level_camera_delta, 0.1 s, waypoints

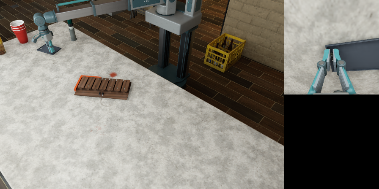R -645 906 1445, 9 100 -2, -83 9 56, 6. Base. Camera 936, 0 68 73, 100 0 0

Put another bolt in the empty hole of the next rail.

R528488481492497499494 B500499500
